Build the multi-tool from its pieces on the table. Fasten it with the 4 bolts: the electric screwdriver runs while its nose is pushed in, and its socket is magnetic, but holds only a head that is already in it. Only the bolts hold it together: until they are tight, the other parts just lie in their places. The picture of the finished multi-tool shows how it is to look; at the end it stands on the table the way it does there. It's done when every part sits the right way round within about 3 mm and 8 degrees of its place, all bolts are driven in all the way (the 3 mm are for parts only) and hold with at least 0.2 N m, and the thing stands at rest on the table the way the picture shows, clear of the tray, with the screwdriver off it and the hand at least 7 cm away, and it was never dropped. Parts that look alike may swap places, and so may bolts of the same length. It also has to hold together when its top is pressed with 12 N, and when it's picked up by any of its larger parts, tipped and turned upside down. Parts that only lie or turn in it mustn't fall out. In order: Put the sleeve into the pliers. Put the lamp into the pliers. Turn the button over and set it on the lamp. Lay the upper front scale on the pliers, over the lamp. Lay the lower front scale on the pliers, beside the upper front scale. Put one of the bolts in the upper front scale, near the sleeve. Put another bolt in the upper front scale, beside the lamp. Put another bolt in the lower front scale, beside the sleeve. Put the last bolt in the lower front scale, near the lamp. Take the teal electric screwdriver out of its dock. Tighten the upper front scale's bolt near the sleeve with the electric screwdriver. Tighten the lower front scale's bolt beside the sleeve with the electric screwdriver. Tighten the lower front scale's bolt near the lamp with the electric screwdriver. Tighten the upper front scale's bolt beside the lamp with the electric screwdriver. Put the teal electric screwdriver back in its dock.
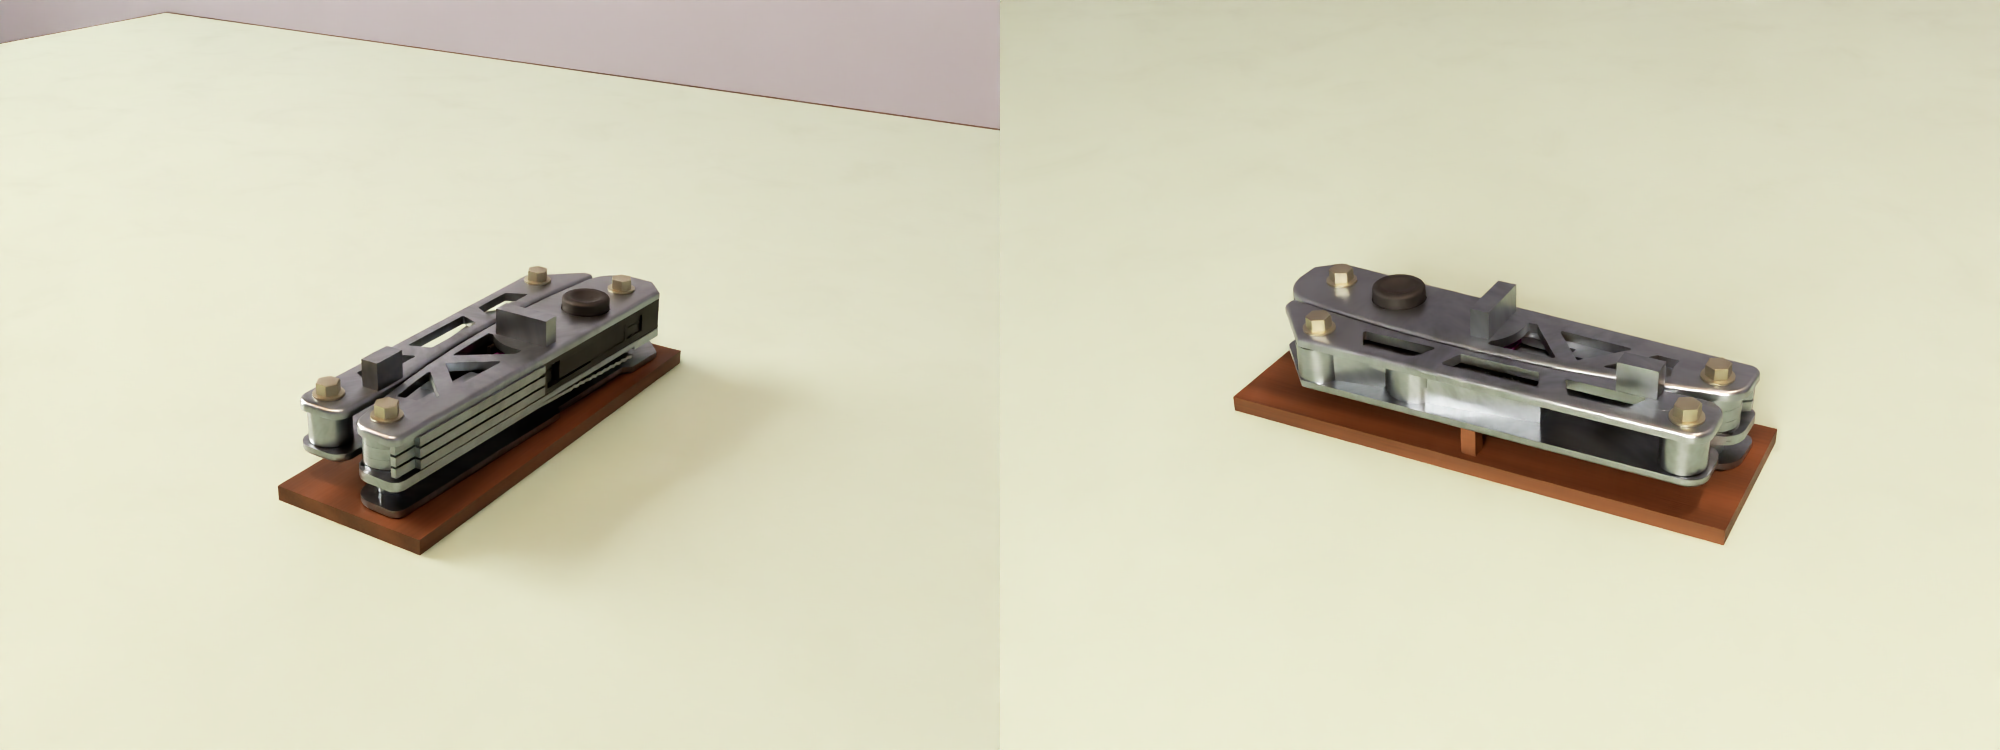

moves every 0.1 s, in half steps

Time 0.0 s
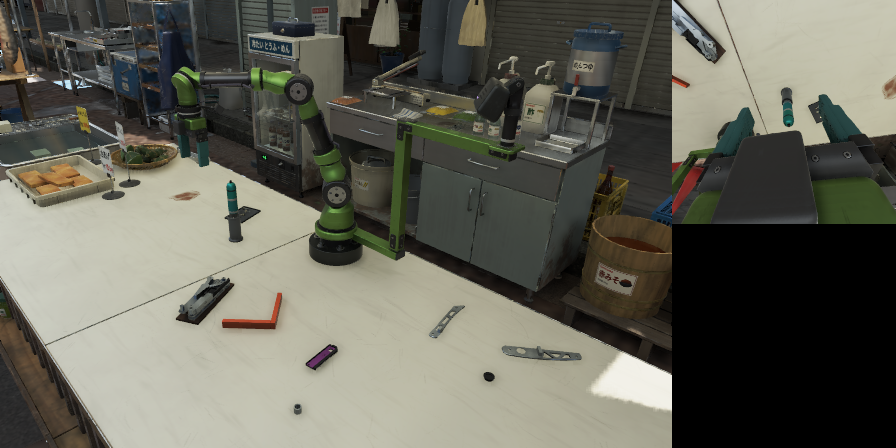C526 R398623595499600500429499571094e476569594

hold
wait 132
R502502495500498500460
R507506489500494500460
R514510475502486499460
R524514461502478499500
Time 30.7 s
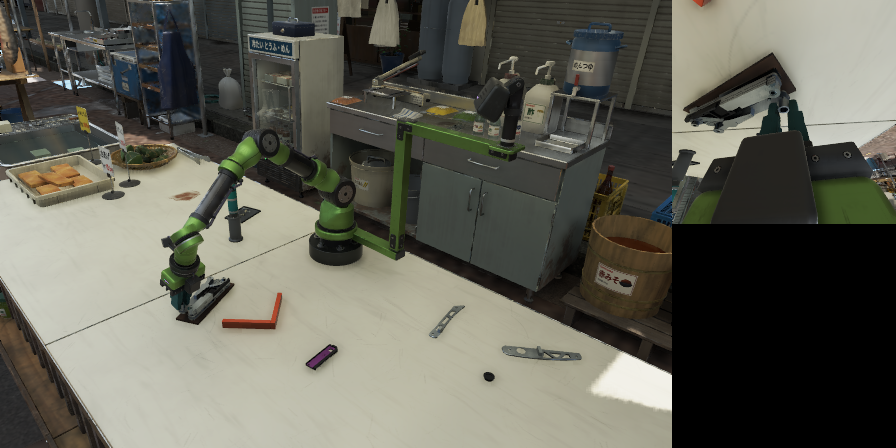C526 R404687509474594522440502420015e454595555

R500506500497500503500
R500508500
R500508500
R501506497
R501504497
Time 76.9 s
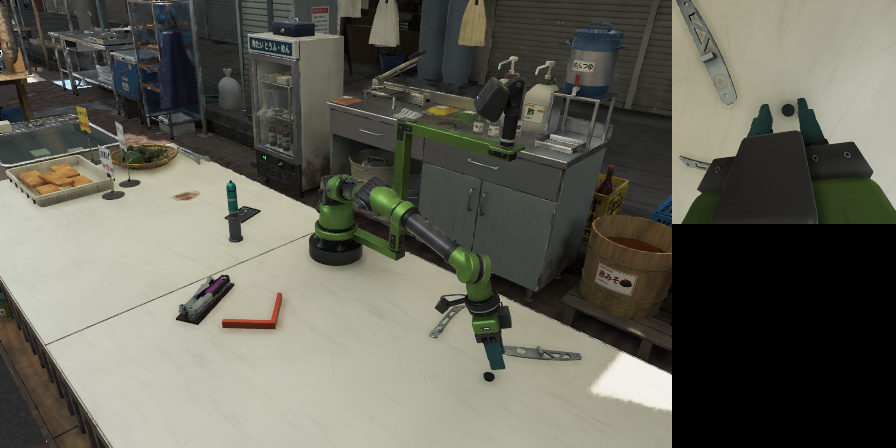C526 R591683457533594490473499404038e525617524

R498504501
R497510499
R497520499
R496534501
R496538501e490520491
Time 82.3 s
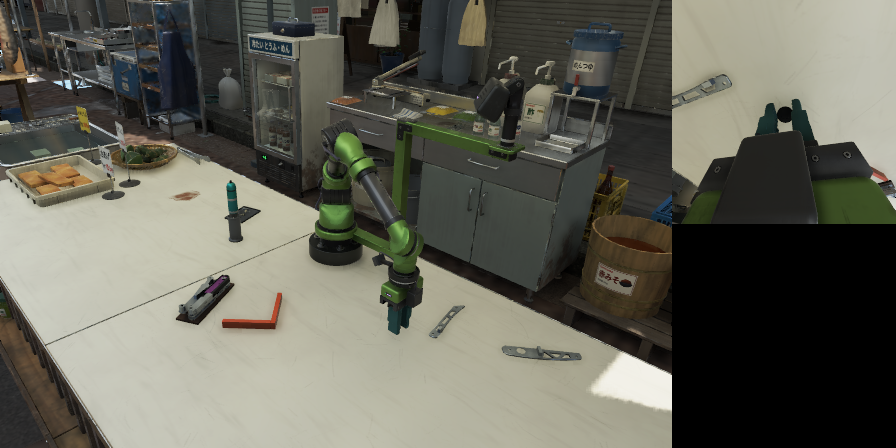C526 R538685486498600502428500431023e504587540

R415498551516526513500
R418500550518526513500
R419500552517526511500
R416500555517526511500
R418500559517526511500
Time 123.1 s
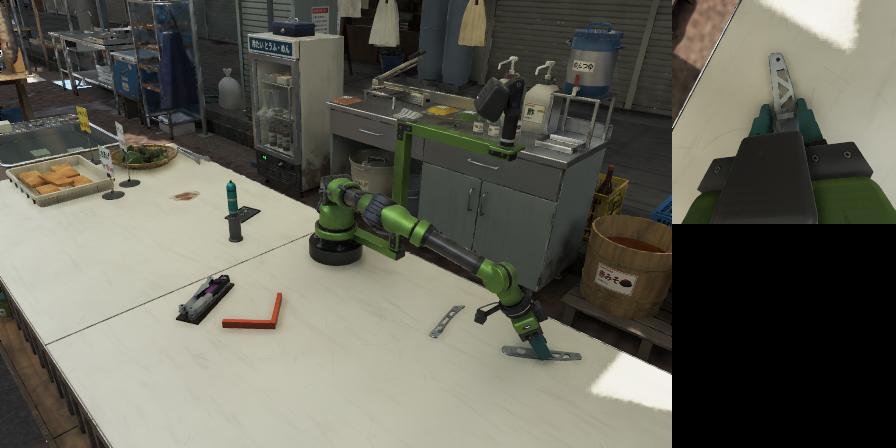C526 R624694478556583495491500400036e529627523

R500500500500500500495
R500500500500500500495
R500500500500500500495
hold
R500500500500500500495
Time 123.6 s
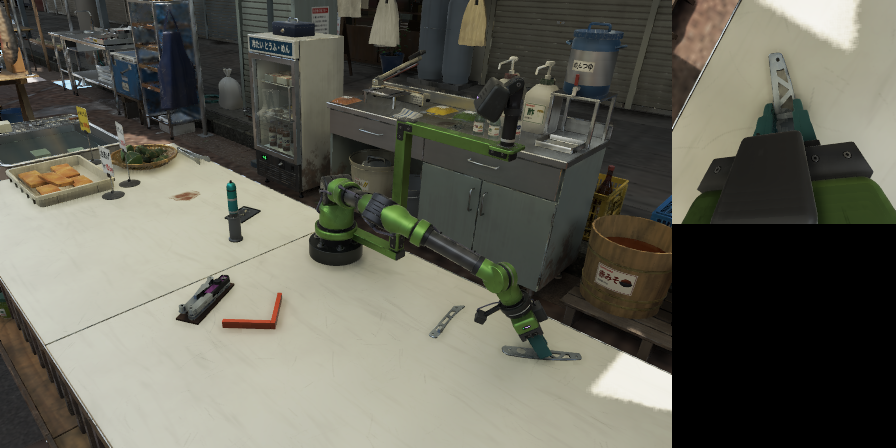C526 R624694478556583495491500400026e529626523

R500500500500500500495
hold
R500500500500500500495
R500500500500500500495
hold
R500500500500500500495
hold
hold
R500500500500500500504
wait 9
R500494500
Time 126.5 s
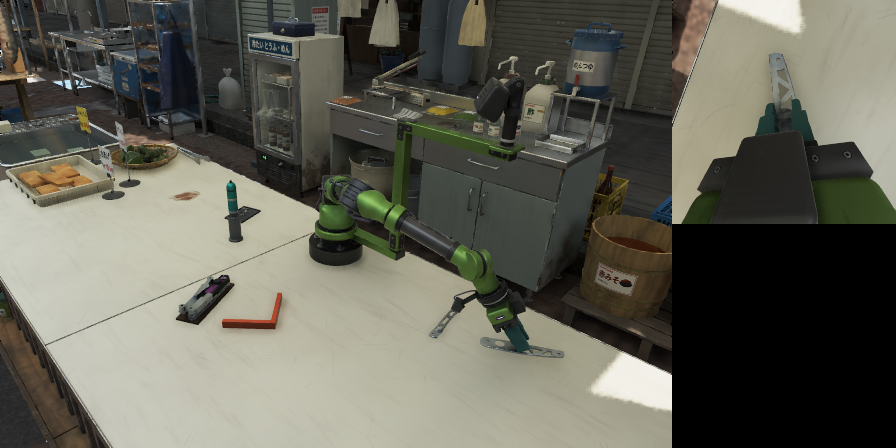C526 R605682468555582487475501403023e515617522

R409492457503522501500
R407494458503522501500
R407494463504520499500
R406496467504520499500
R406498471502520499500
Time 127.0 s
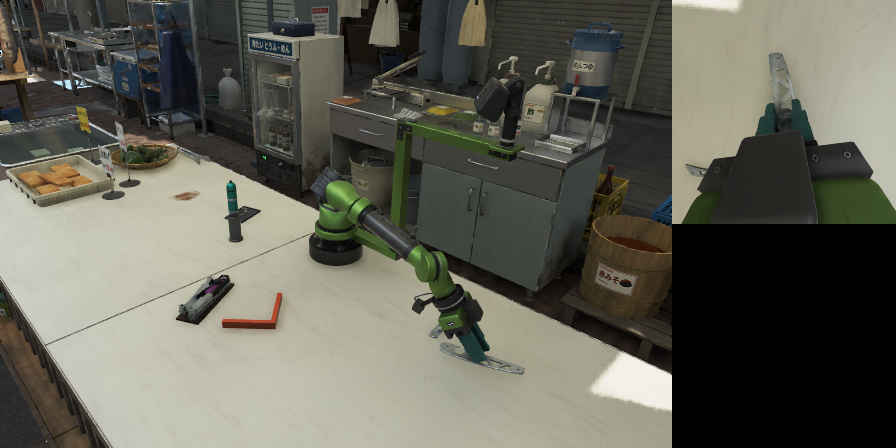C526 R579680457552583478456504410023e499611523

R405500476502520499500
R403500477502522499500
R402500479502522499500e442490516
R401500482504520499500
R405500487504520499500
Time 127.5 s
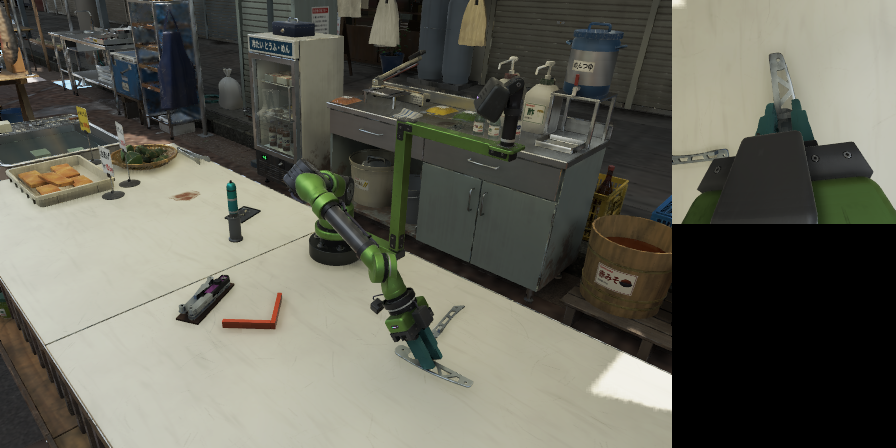C526 R552681451548583470439507421023e483608527

R409498492502520499500
R406498495502520499500
R402498494502520499500
R399498498502520499500
R398496502502522499500
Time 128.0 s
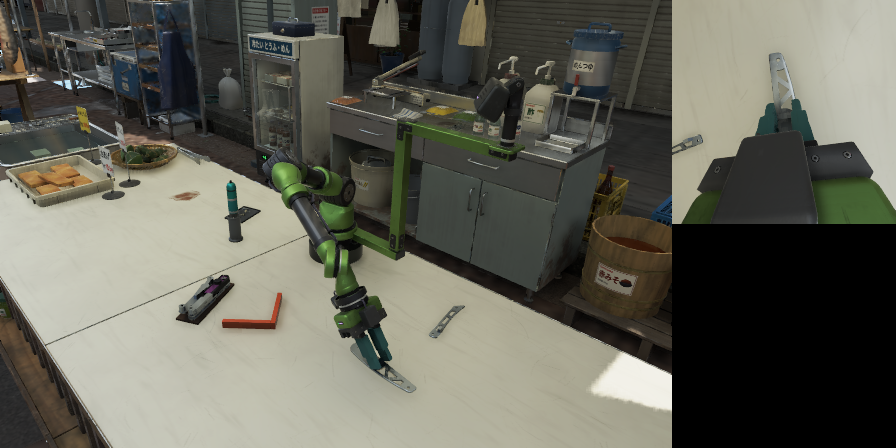C526 R525680450542583462425508435023e469604535

R400494506501522497500
R401492510501520497500
R404494517502520499500
R406500523504520499500
R407500526501522497500
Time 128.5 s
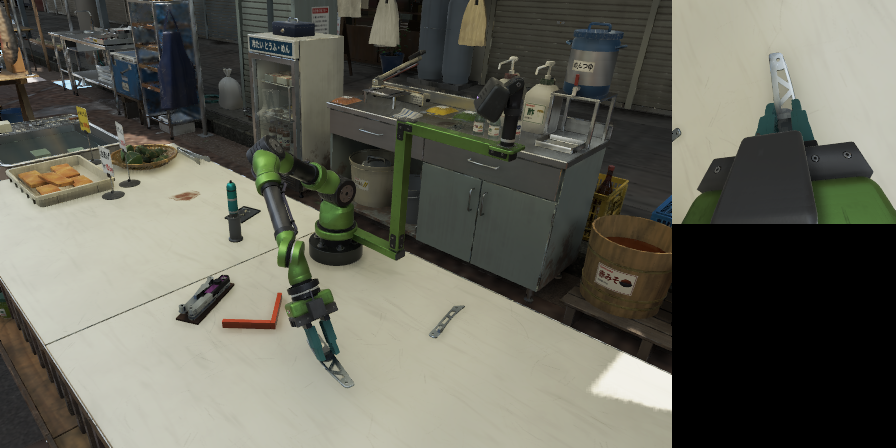C526 R497679454535582456413511452023e458600546

R409496530501522497500
R413494535501520497500
R414494539502518499500e467490553
R412494544502520499500
R409496547501520497500
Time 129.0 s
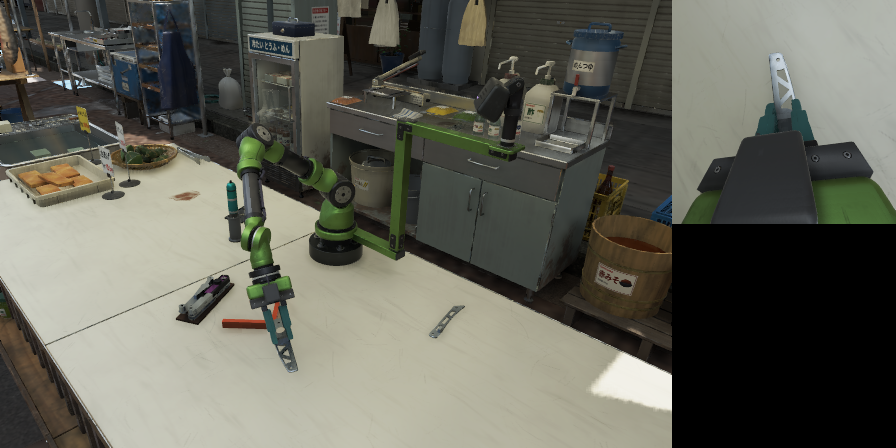C526 R472678465527582450405513470023e449596561

R412496550501520497500
R416498555501522497500
R419498558501522497500
R424498559501520497500
R426496560501520497500
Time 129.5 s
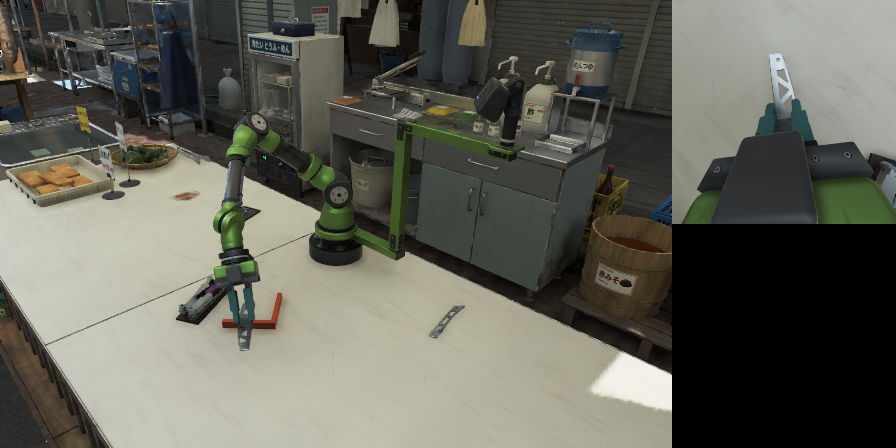C526 R450677480519582446402516490023e444593578

R428496564501522497500
R429498567499522498500
R433500570499520498500
R438498575501520497500
R442496578501520497500
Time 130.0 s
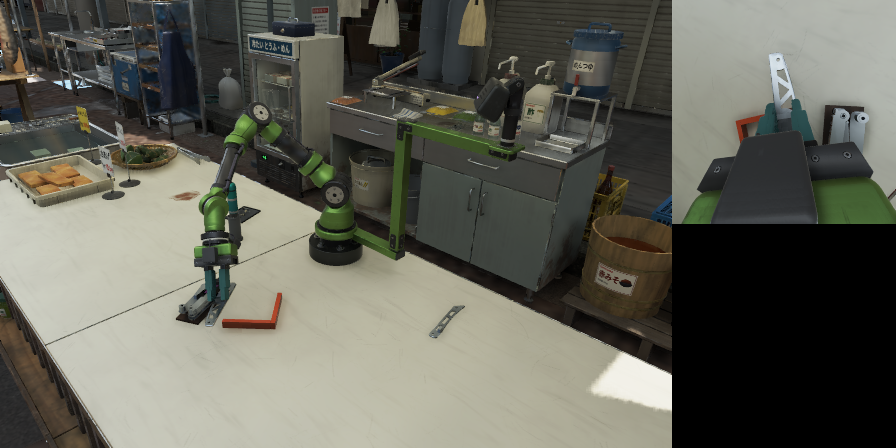C526 R431676500509582443402518510023e444590595

R448496577501520497500
R454496575499520498500e528478545
R461500572499518498500e539466519
R465504567501516497500e540464500
R474508550499512498500e529474493
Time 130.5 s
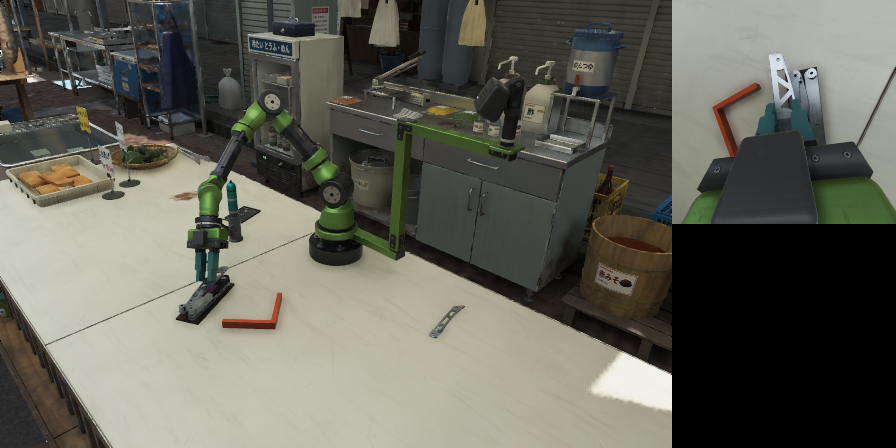C526 R419676520501581442406520527023e452584605

R484510536500508500500e517486494
R491510521
R497508508500502500500e500498494
R499506503
R500502500
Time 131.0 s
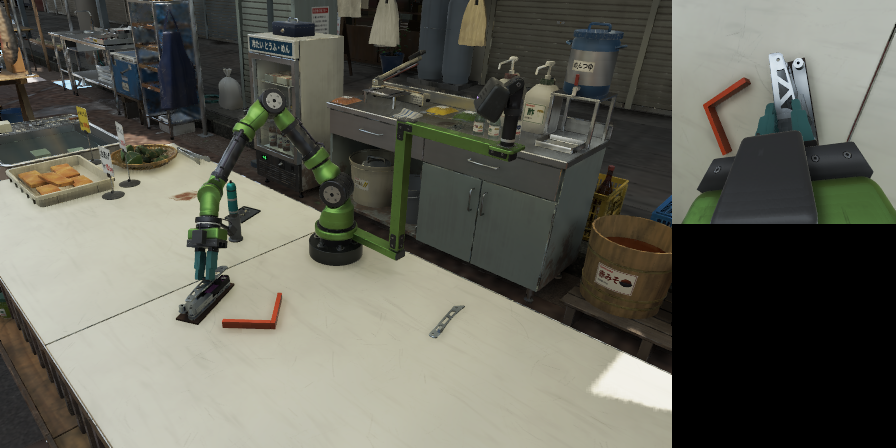C526 R417679524499581442407520529023e454582604

hold
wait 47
R500500500
R497506499499500498500
R497512499
R498514501e493504492
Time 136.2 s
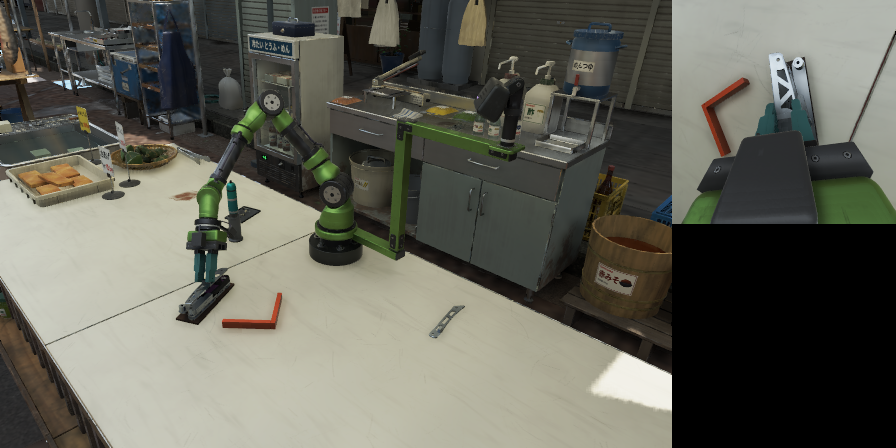C526 R417681523500581441407521529023e453583604

R498514501
R500510500
R502508499e497500493
R500506500
R500504500e502498493
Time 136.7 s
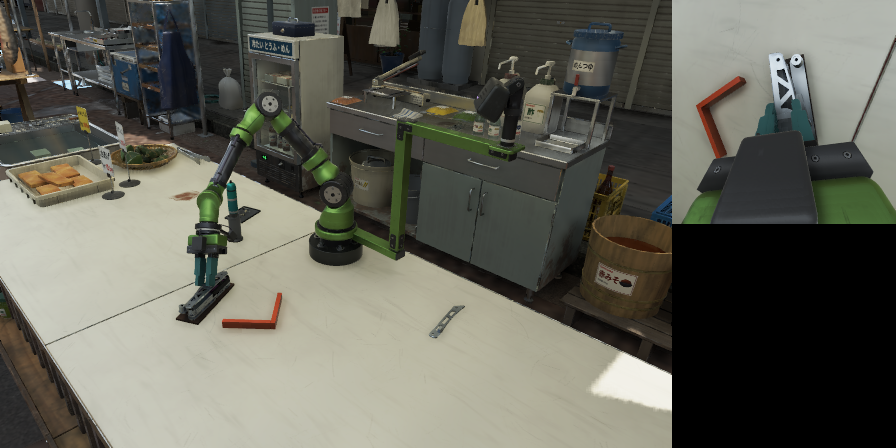C526 R417683523500581441407521529023e452583602

R502500499
R504498500e505494492
R504500500
R504500499501500502500e505494492
R502500499502500510500e515486484
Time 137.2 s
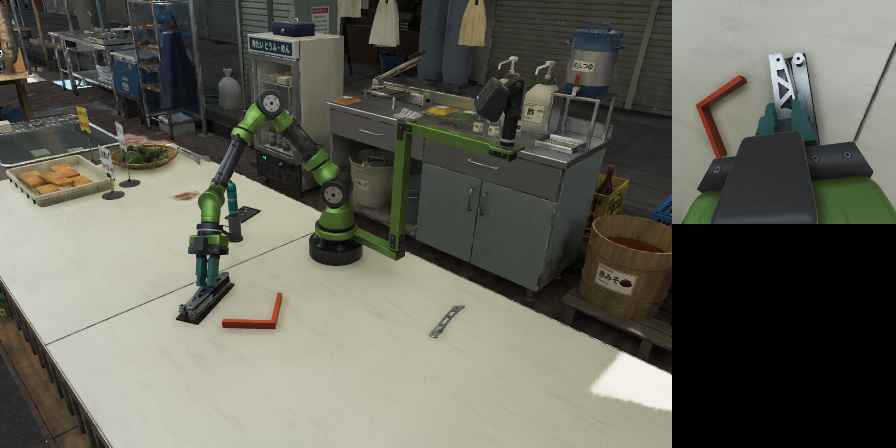C526 R418683523498581442406519529023e453582600

R503500501504500518500
R503502501508500521500
R502504499508500521500
R500504500504500516500
R500506500502500510500
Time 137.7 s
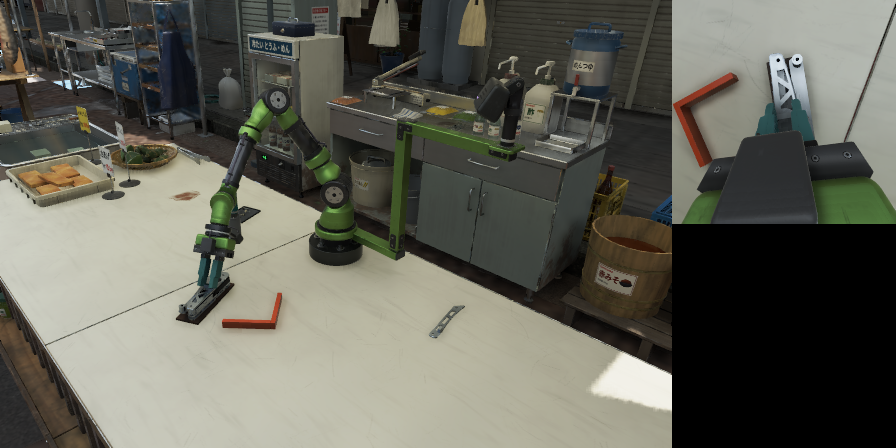C526 R418684523484583446405501530023e458578596

R499506498
R499506498
hold
R501506497
R502508499
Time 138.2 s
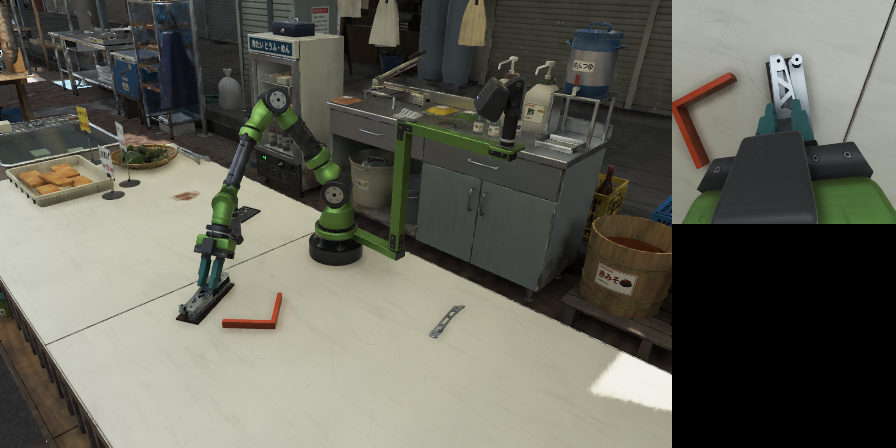C526 R418684523483583446404500530023e457579596

R503508501
R501508502
R499508503
R498508501
hold
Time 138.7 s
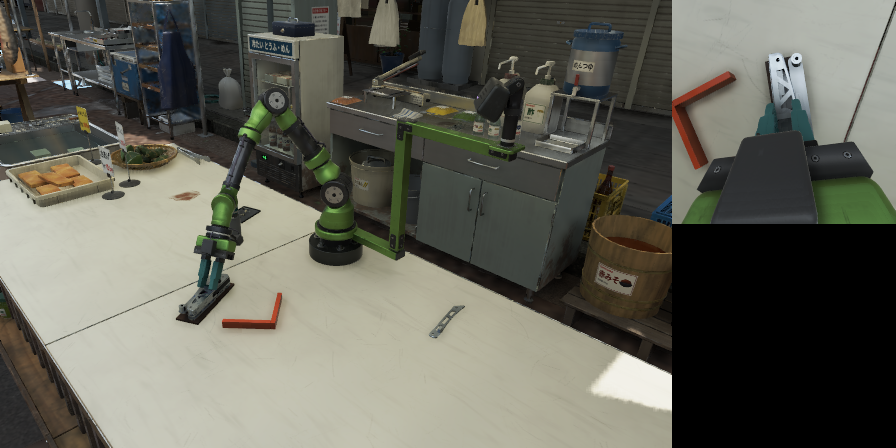C526 R418685523483582446404500529023e457579597

R499504498
R501502497
hold
R504502499
R503502501
hold
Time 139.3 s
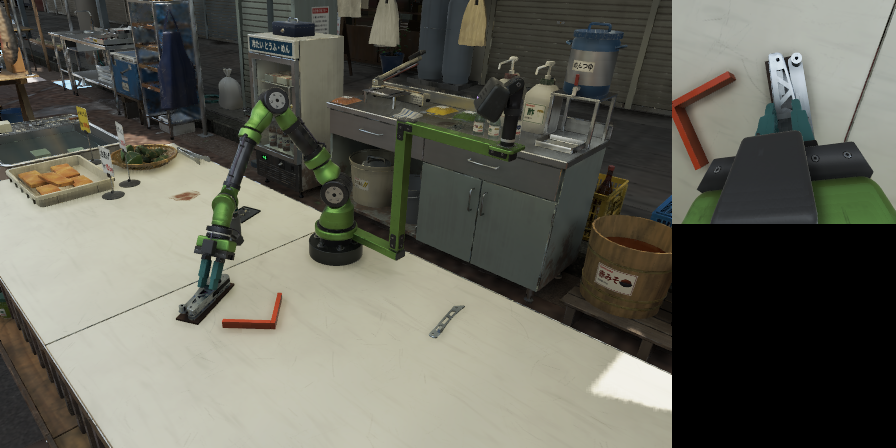C526 R418685523483583446405500530023e457579597

R500500500
hold
R502500499
R502498499
hold
R502500499500500500515
R502502499500500500508
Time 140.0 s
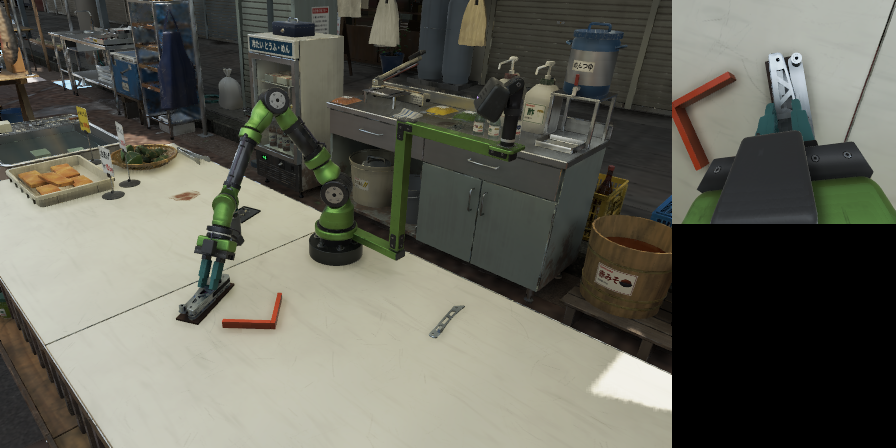C526 R418685523482583446405500531023e457579596

hold
hold
hold
hold
hold
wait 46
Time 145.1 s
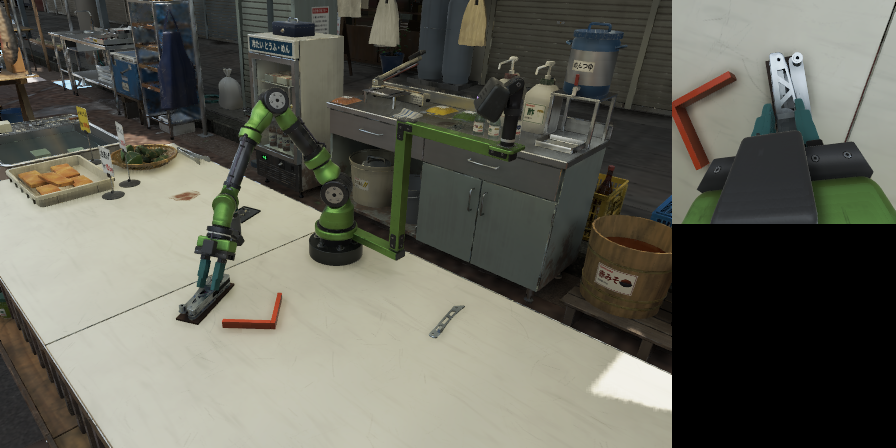C526 R418685523483583446405500530031e457579596

R500498500
R500492500
R500484500
R499476498500498500500
R503470492502498499500
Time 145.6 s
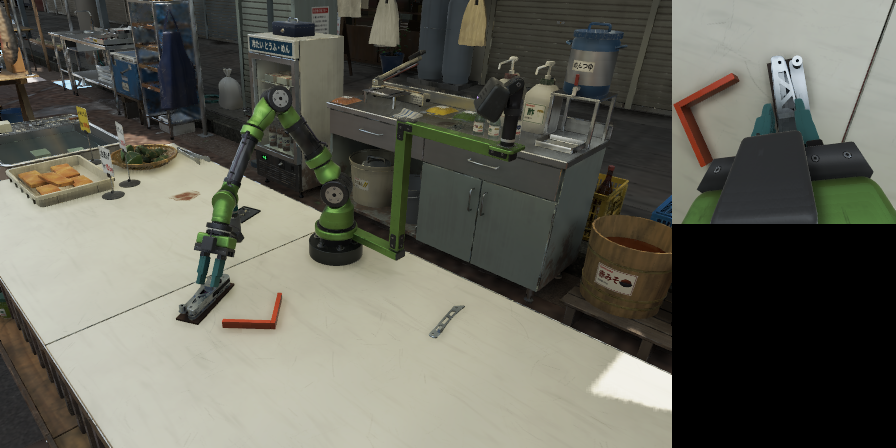C526 R418682523483583446404500530031e460577596

R511468483502496499500
R520472473504492499497
R535480457506488498507
R552486444508484499500
R562496438508482499500
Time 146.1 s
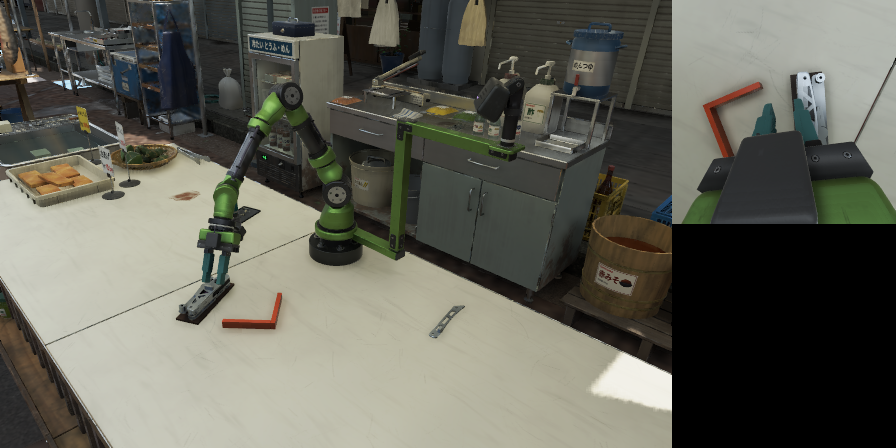C526 R426675514489585449402500521028e468573588

R570502435508480499500
R577502437510480498500
R578502441510478498500
R577502443510478498500
R578504447511480500500
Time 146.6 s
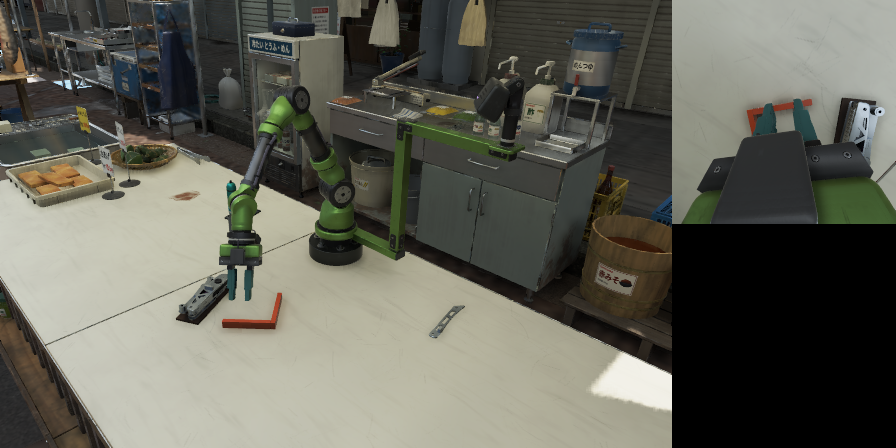C526 R447676497500590456400500501028e473573575

R581502454509480501500
R583502460509480501500
R585506464509480501500
R590506466509480501500
R594504471509480501500
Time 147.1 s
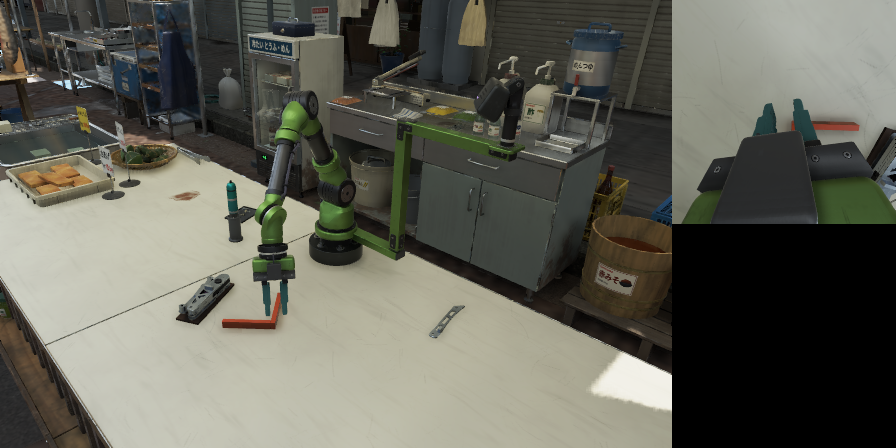C526 R471677485506594465402500481028e480574564

R598502476510478503500
R597502478510478503500
R595504481510478503500
R595502485510480503500
R595500490510480503500
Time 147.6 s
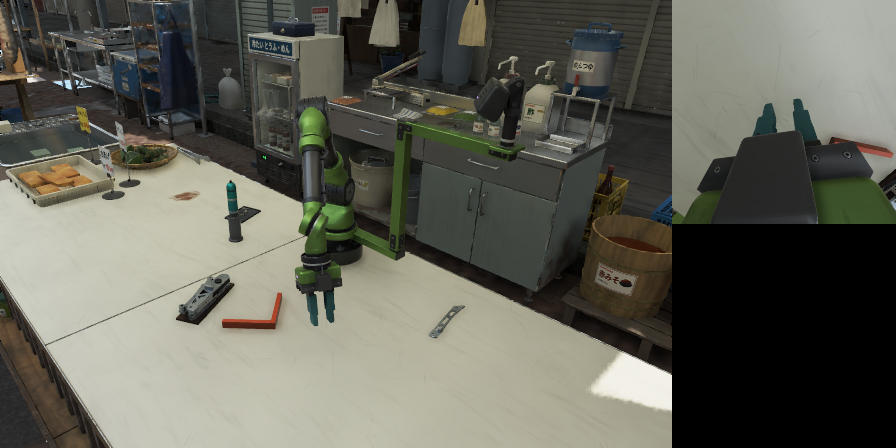C526 R498678480509597476408499462028e488576556

R594502494508480503500
R594502499508480503500
R595502507508480503500
R597502514508480505500
R599504518508478505500
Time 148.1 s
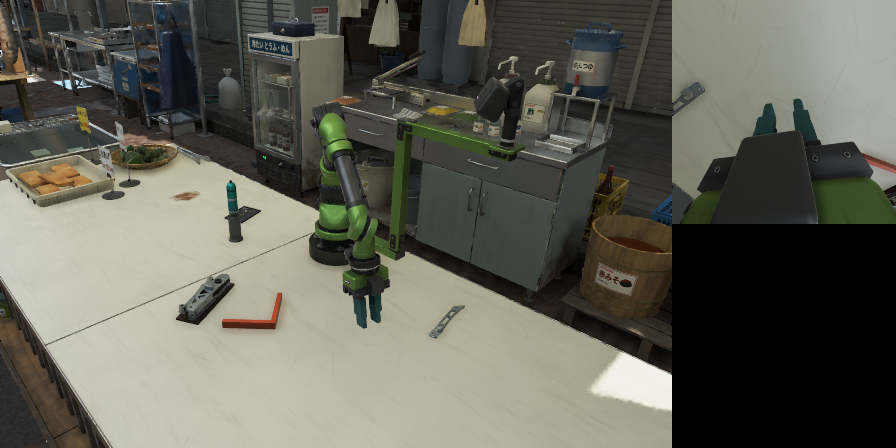C526 R525678481509599486417499444028e498578550

R596506522508478505500
R592508527507478506500
R591508532507480506500
R591506536508480505500
R586504534507480506500
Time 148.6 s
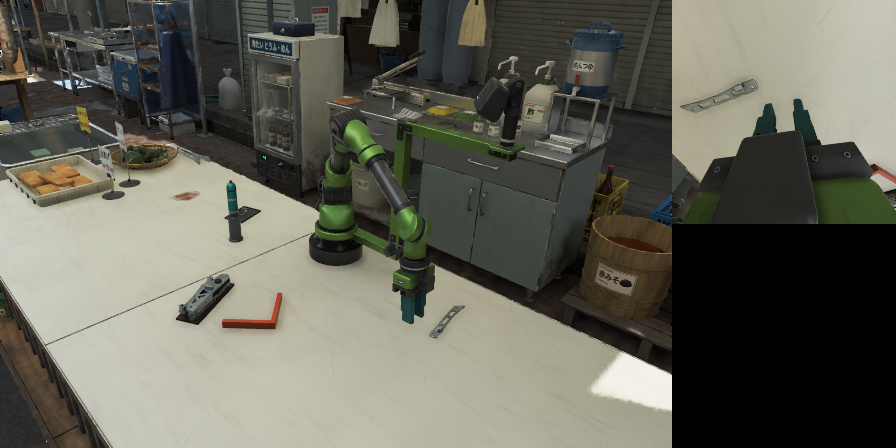C526 R551680490505600495430500429028e510582546

R572508533505482507500e523520481
R558512529504486505500e508524476
R544512520503490503500e506522476
R531510514503492501500
R515510507
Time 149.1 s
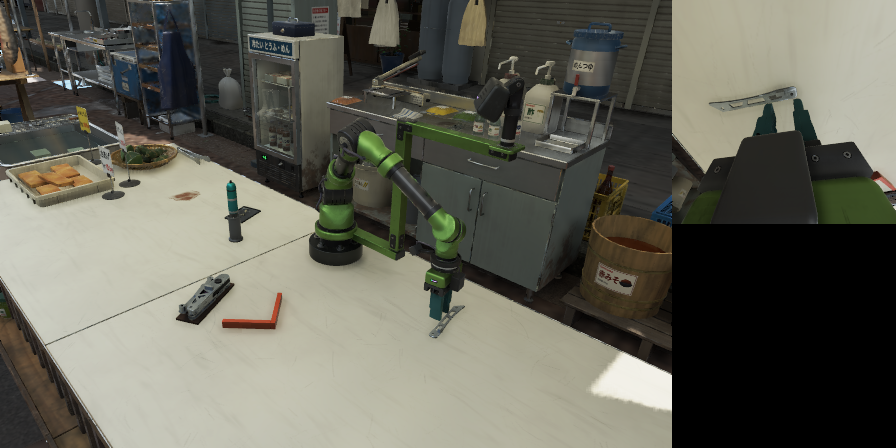C526 R566683496500600499440500420028e514587541

R505508502
hold
hold
R500500500
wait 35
R500502500
R500510500501498502500
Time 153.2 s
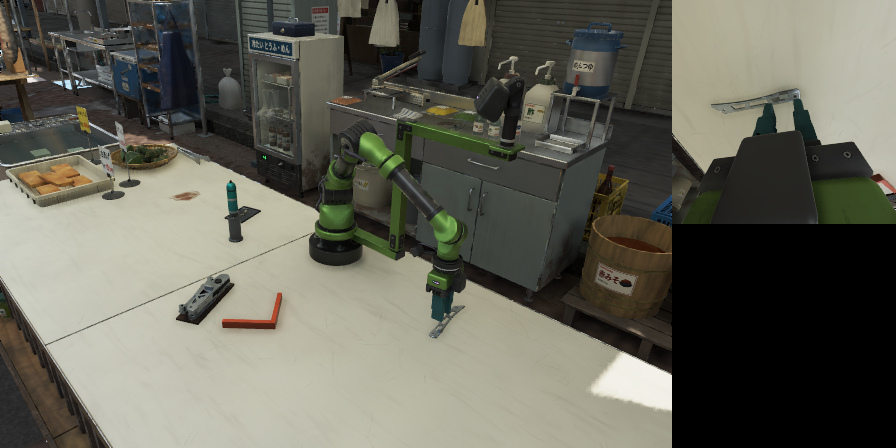C526 R567684497501600499440500420028e515587541

R500520500
R500532500500498500500
R502538499e497520480
R502536499500498500500
R500528500e491518482
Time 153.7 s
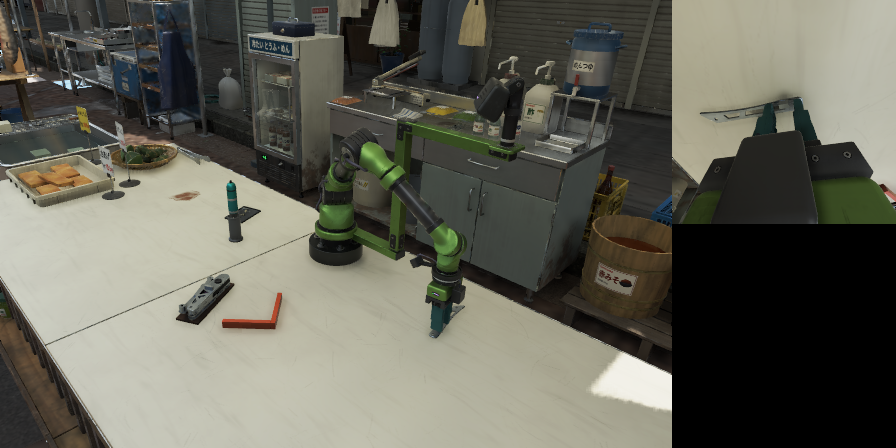C526 R567692497500600500441500419028e515592536

R500518500
R500510500
R500504500
hold
hold
R500500500500500500495
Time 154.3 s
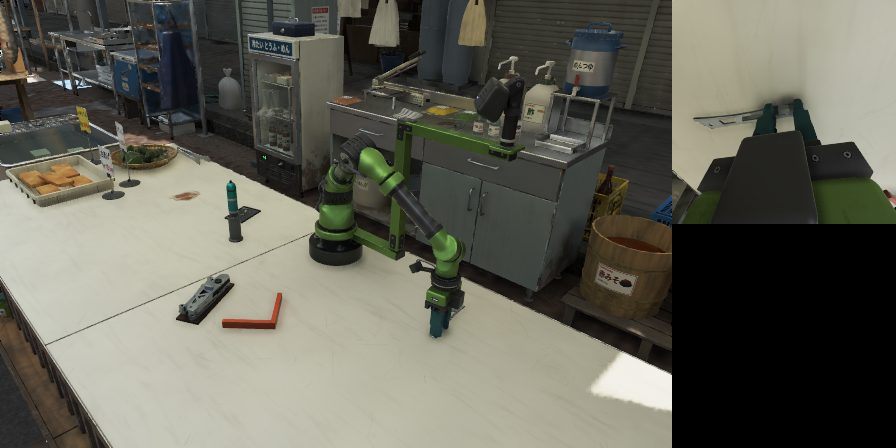C526 R567695497500600500441500419028e515594535

hold
R501500502500500500495
R501500502500500500495
hold
R500500500500500500495
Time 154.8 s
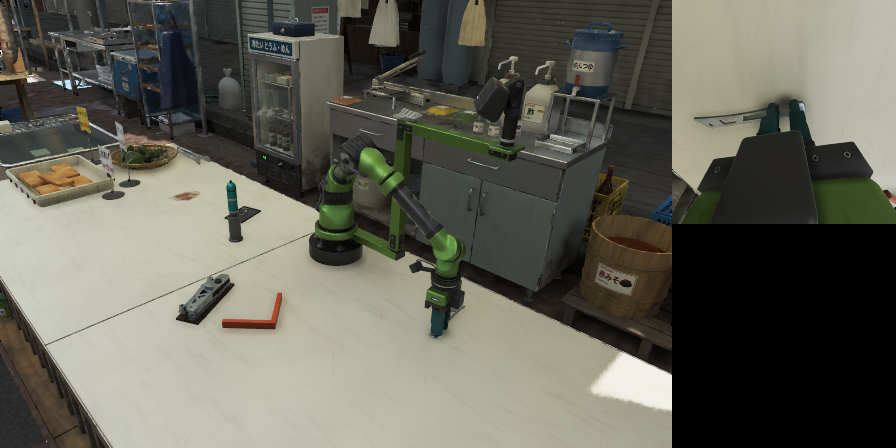C526 R567695497500600500441500419019e515593535

hold
R500500500500500500495
hold
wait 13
R500498500
R499492498
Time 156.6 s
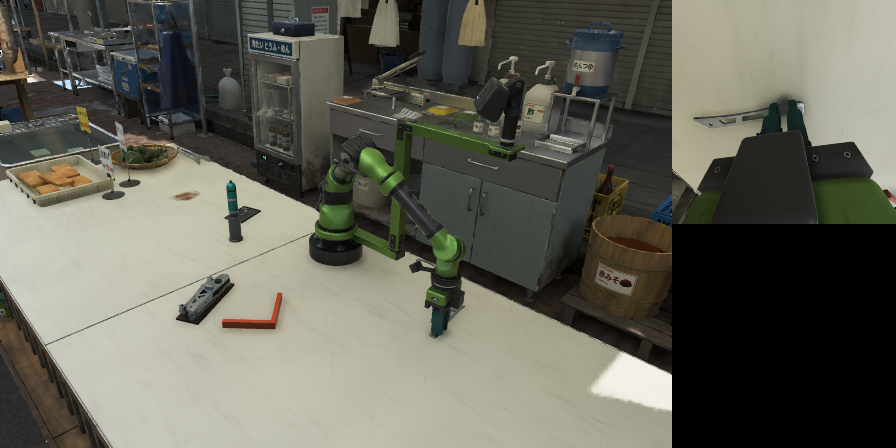C526 R567695497500600500441500419013e515593535

R501486497
R501476497
R496468500
R485464501
R474466504500498500500
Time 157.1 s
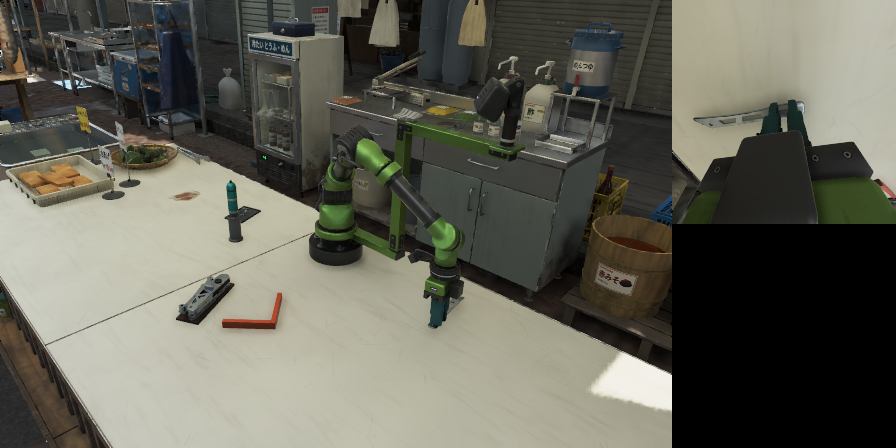C526 R565687497500600499442499419013e513590538

R455472504
R438480506502496499500
R425488511502494499500
R415494513500496500500
R408496511500496500500
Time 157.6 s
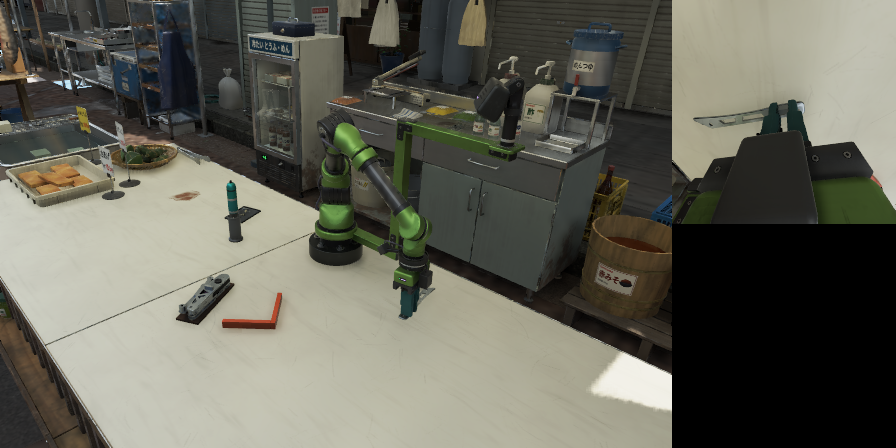C526 R545683499501600499445500417013e501582545

R402496512501494502500
R400496508501494502500
R400496508502494499500
R401496510500494500500
R404498513501494502500
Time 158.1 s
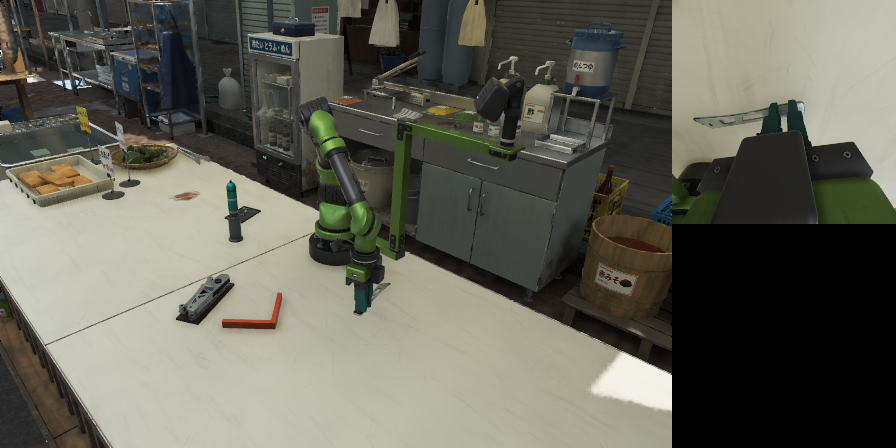C526 R517682502500600499450499413013e489576555

R410496511501494502500
R411494508
R408494507500496500500
R405496508500494500500
R404496511501494502500
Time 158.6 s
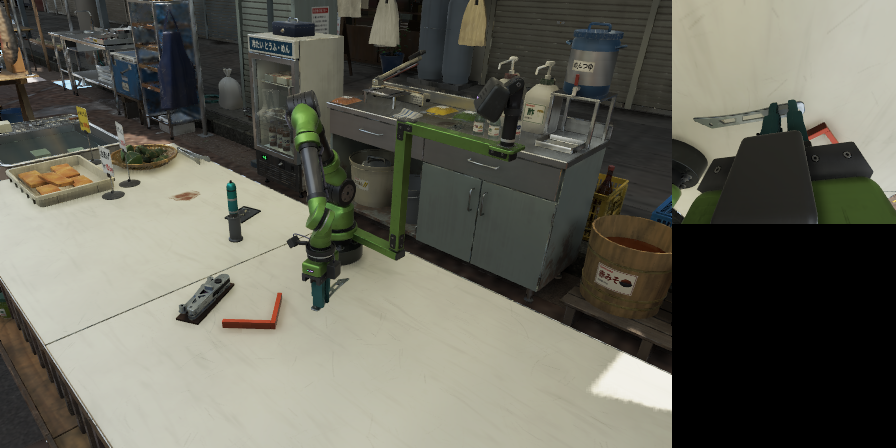C526 R491681504500600499455499411013e481574563

R404496511501494502500
R409496509500494500500
R414498509502494499500e463508516
R409496509501494502500
R405494510501496502500
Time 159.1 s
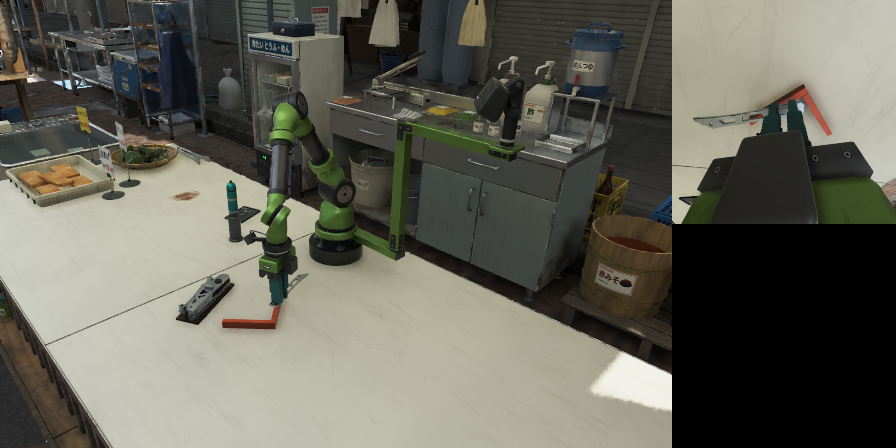C526 R465680506500600499460499408013e472575568

R405494508500496500500
R404496506500494500500
R404496511500494500500
R407496514500494500500
R407496514501494502500
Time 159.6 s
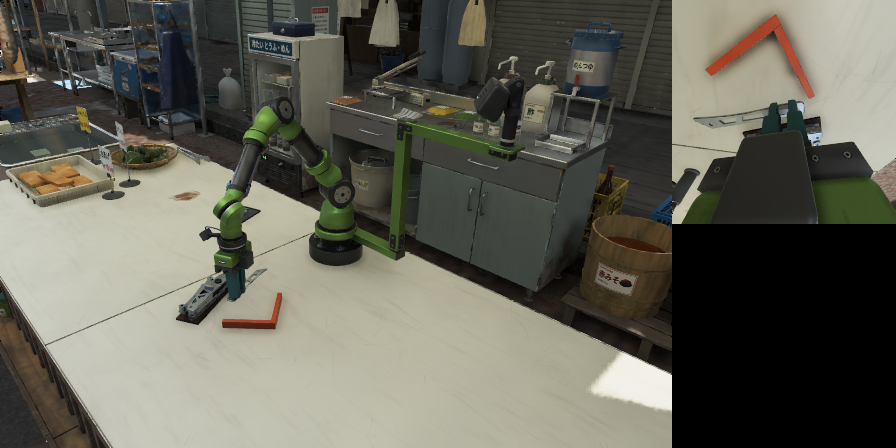C526 R439679509500600500465500406013e462580571

R408498511501496502500
R408500511500496500500
R411500512500494500500
R421502511
R434504508501496502500
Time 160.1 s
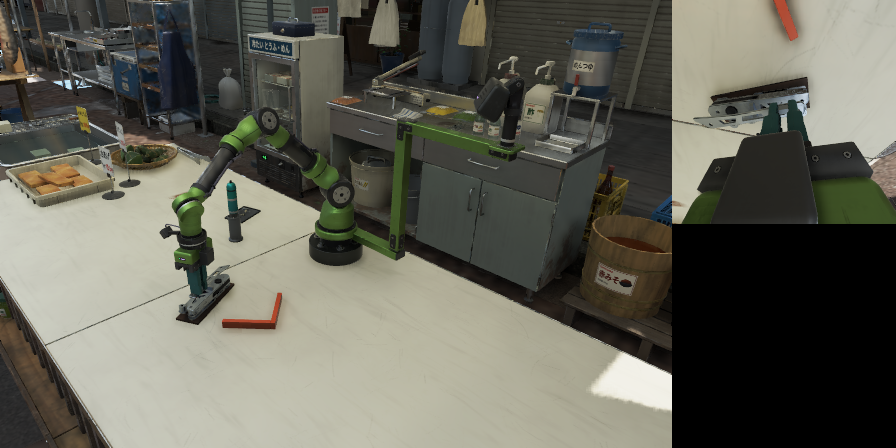C526 R415679512500600500469500405013e452587572

R454506502
R471508498
R485510499
R494508500
hold
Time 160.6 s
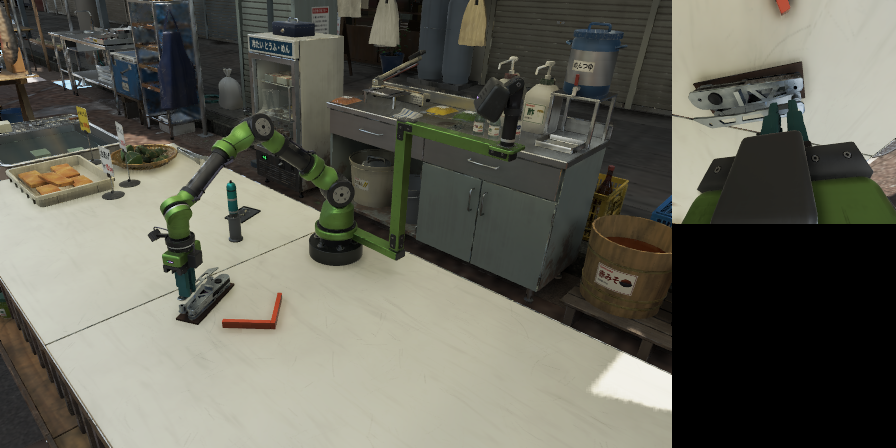C526 R409681512499600500470500405013e448591571

hold
R502500499
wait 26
R500500500500498500500
R500506500
R499512503
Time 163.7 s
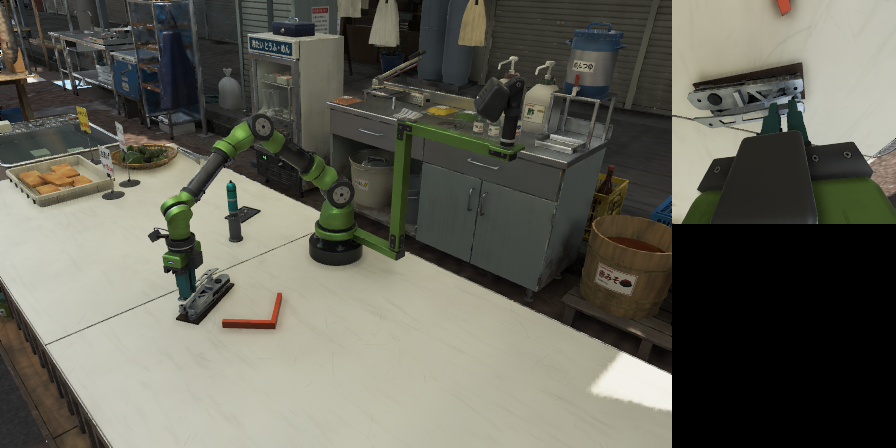C526 R409682512499600500471500404013e448591571

R499516503
R498516501
R498512501
R498508501
R500508500
